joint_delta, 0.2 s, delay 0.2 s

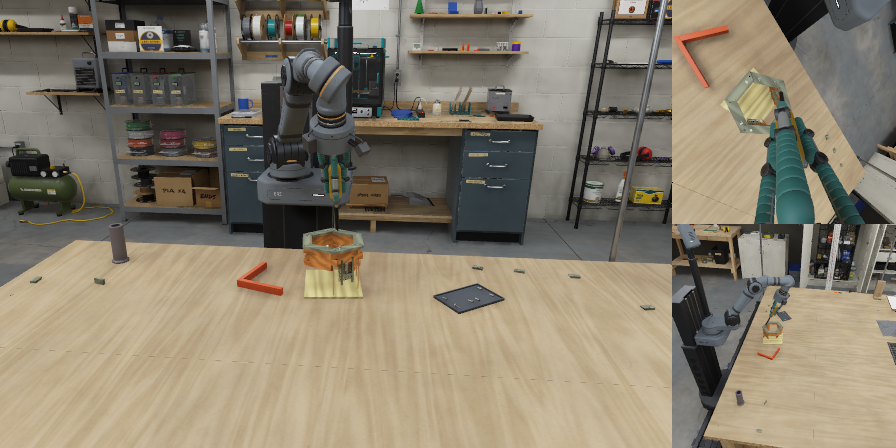R joints -8 -16 31 67 -38 131 61, 475 188 259, -40 1 -92, -91 -11 40, 30. Torso joints 680. Base. Camera 1678 296 595, -94 -8 -33, -9 100 0

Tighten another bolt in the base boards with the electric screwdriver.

R516473473454480500280490 B500500500
